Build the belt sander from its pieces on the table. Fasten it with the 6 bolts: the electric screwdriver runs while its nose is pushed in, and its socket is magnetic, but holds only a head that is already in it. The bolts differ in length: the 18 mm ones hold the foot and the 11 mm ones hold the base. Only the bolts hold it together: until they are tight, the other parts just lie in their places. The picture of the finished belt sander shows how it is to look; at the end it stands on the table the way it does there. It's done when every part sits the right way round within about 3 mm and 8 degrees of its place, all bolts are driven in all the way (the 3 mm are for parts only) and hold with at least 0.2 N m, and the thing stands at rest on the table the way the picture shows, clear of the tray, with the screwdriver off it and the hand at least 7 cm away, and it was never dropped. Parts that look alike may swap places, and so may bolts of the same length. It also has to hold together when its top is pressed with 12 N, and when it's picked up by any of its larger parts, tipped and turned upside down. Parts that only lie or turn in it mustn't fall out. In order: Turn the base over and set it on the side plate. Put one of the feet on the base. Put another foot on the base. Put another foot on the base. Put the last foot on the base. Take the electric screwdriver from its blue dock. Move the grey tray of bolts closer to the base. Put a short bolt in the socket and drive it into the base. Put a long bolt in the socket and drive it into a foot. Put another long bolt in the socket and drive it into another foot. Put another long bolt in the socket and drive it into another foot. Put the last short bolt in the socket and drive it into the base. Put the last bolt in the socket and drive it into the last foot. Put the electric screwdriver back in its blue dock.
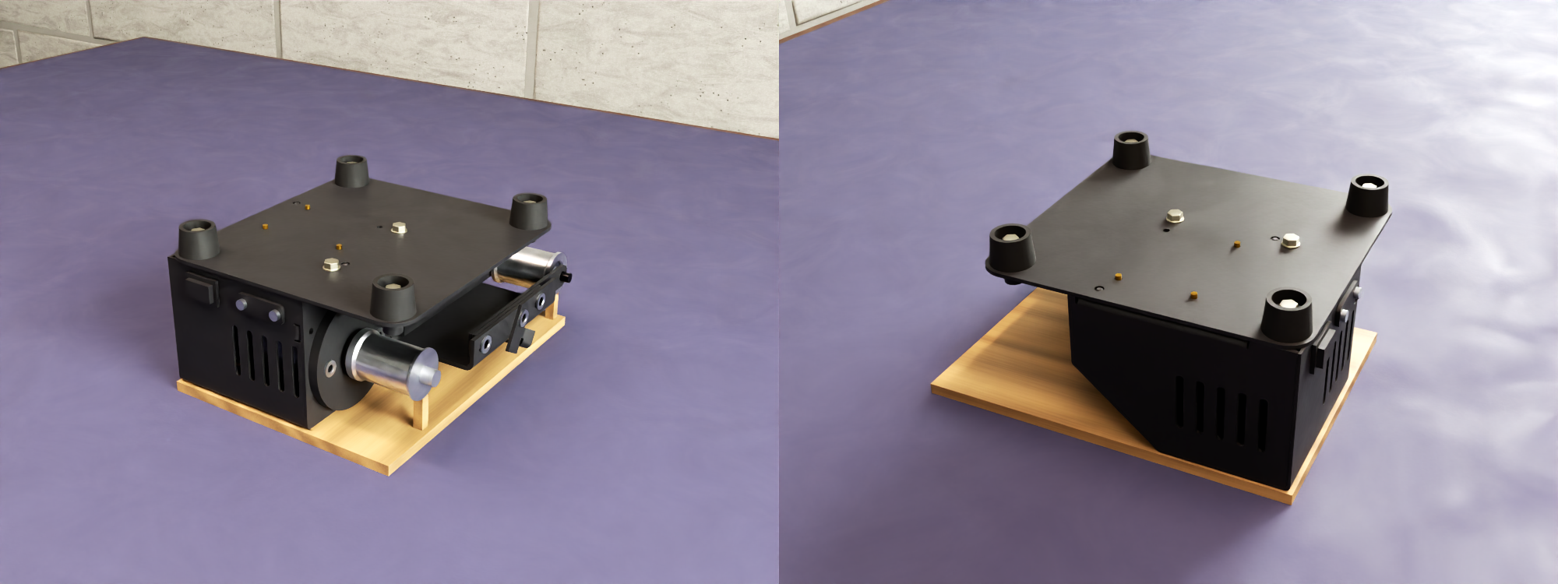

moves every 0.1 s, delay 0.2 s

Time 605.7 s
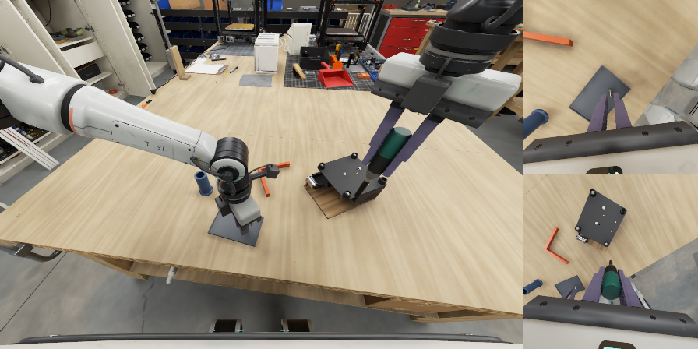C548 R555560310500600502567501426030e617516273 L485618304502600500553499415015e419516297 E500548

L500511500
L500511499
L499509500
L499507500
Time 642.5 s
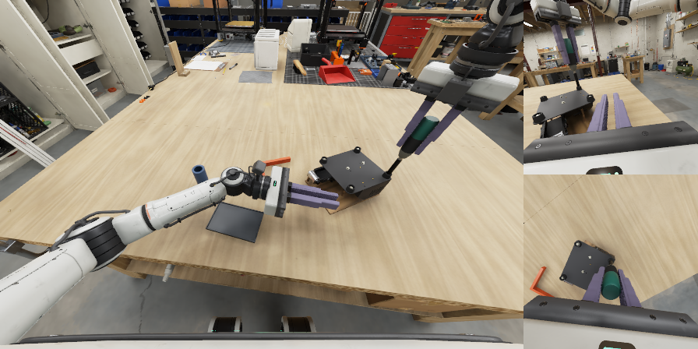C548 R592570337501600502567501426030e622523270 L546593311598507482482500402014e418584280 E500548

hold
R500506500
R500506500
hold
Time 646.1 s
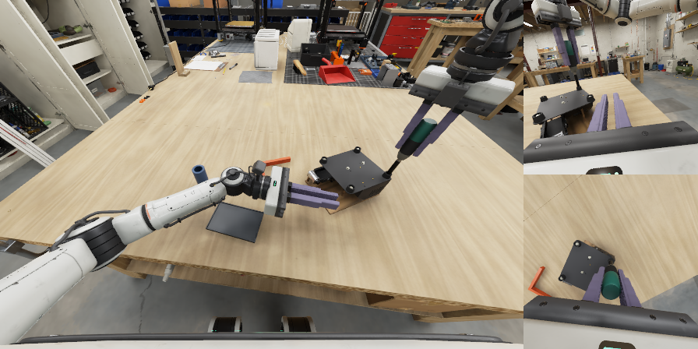C548 R592572337501600502567501426030e622524270 L546593311598507482482500402014e418584281 E500548

hold
hold
hold
hold
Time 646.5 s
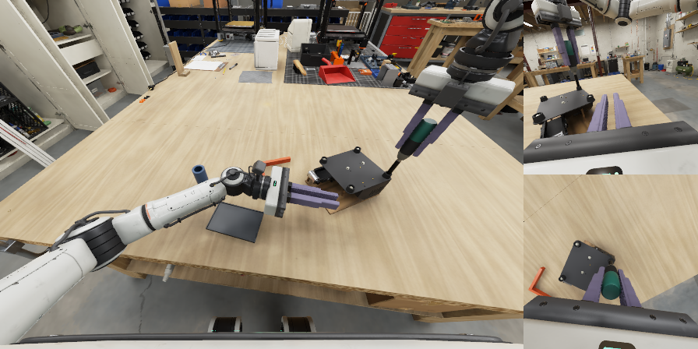C548 R592572337501600502567501426030e622524270 L546593311598507482482500402014e418584281 E500548

hold
hold
Re494549513
Le499501501
Re497530507
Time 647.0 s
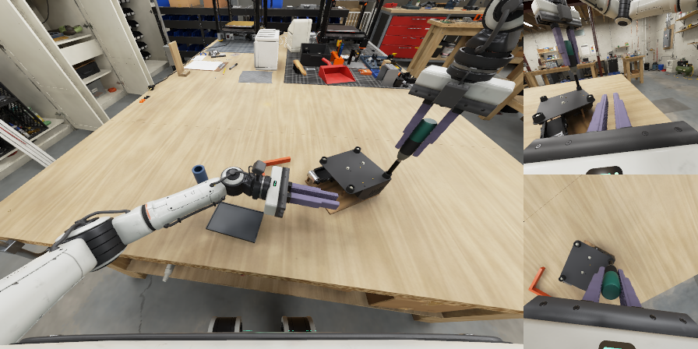C548 R592570337502600502567500426030e621527272 L546592311598507482481500402014e418584281 E500548

hold
R500505500 L500500500
R500500500 L500494501
R500493500e501489499 L500488501e500487500
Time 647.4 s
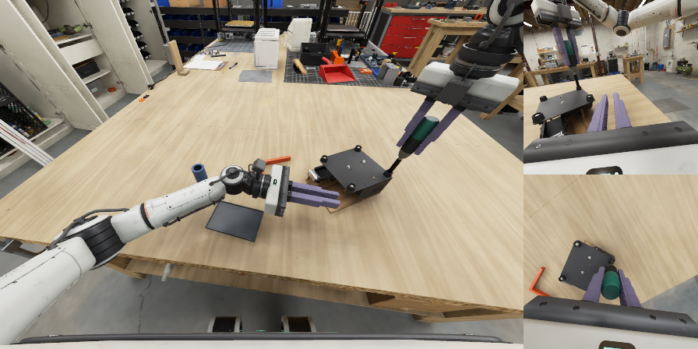C548 R592570337501600502567501426030e620534273 L546591311598507482481500402014e418583281 E500548

R500487500e501482498 L500484500e501481499
R499485499 L500485500
R499491499e500491500 L500493499e501492498
hold
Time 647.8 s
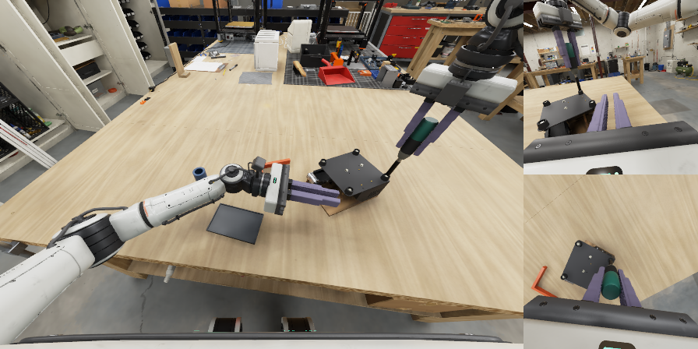C548 R592571337501600502567501426030e620534273 L546590311598507482481500402014e417583281 E500548

hold
hold
hold
hold
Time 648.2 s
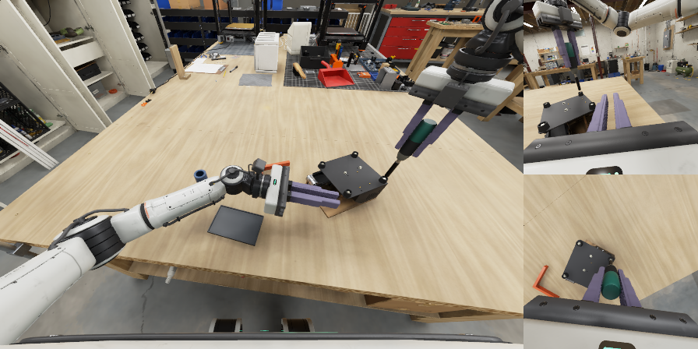C548 R592572337501600502567501426030e620534273 L546592310598507482481500402014e418583281 E500548

R500499500
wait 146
R500498500 L498498500
R500495500 L490493502
R498492500e499493501 L480488504
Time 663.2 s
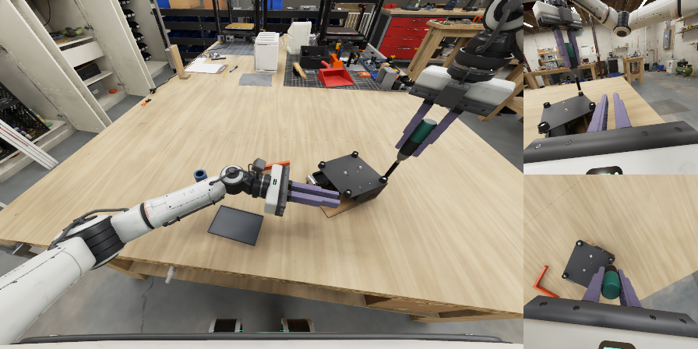C548 R592572337501600502567501426030e620534273 L545591310598507482481500402014e417583281 E500548

R492489501e497488503 L469482505
R485489503500499500500e495486506 L461479506501500500500
R476491504500498500500e492485508 L457479506501500502500e467484495
R469493504500497500500e489482509 L456481505502501504500
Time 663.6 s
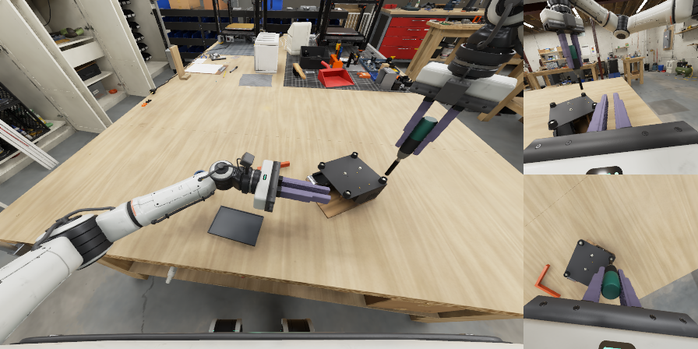C548 R590569337501600502567501426030e619531274 L535586312598507482482500402014e407579279 E500548

R467494504500498500500e488482510 L455485505503503507500
R467492504500498500500e487480510 L454486506505504511500
R467494504500497500500e485480510 L453492505507505515500
R467495505e484482510 L452496506508506518500
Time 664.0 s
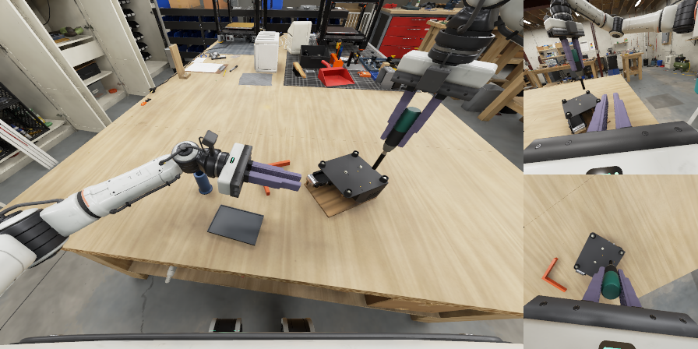C548 R576566339501600501570500428030e614522279 L515578315597516481480503402014e393568277 E500548

R466494505501498500500 L451496506508506521500
R466494504501497500500 L450497505509507522500
R466494505500497501500 L449498504510507522500
R466494506500498501500 L449498505510506523500
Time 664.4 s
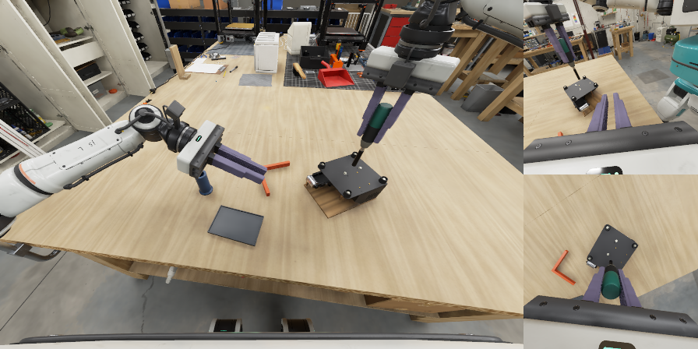C548 R561564341501600502572500431030e606517285 L494576317586545477471507405014e385553277 E500548

R466494505500498500500 L449497505509506523500
R466495505500497500500 L448497506509507523500
R466495506501497500500 L447497506510507523500
R467495505501498500500 L447497506510507523500
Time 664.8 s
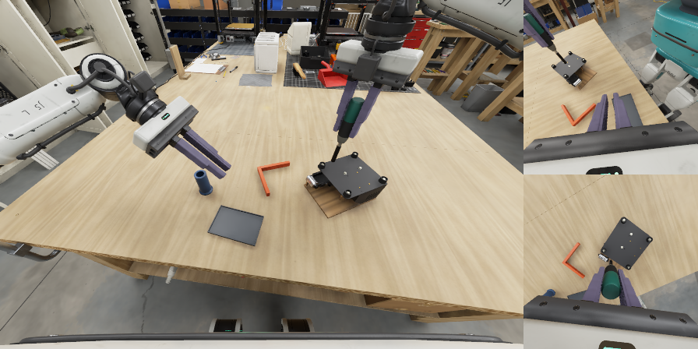C548 R546562343501600501575500434030e595515291 L471574319564574478459509409014e382541277 E500548

R467494504500498500500 L447496506509507523500e497478497
R466495504500497500500 L447495508509507523500
R466495505 L446495509510507523500
R468496505501498500500 L449495508510506522500
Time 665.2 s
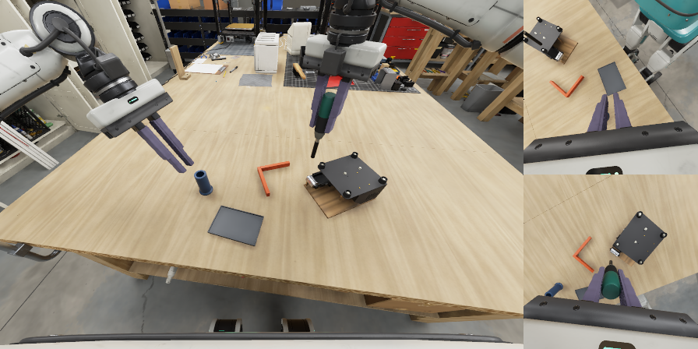C548 R531561345501600501577500437030e583513296 L448573322533593486448506415014e380533275 E500548

R473495504501498501500 L458494507508505518500e497485493
R481496502500498501500e480498500 L470495505505504513500e498484494
R491497501500499500500 L485497503502502507500
R497497501 L496499501501501503500
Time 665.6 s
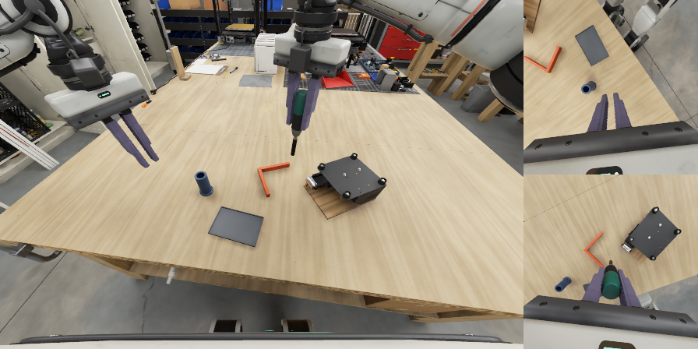C548 R518557347501600501580500439030e571510297 L427568325503600497440499420014e379525272 E500548

hold
hold
hold
hold
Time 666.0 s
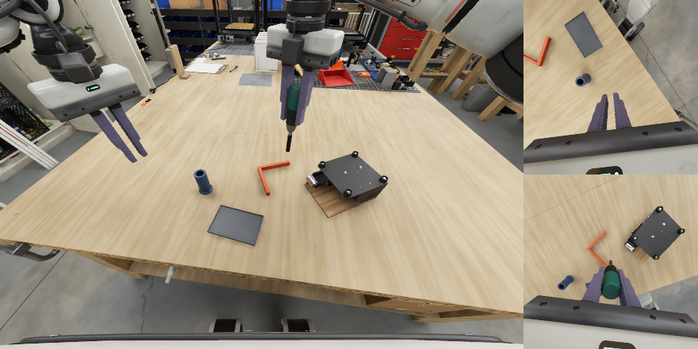C548 R517557347501600502580501440030e571509297 L425568326500600498439498421014e379524272 E500548

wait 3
B500500501
R497499500 L498500498500499500500 B500500508
R490499501500498500500 L492500494500498500500 B500500522
R479499502500495500500 L482500489500496500500 B500500539
R471499502500494499500 L476500485500494499500 B500500552
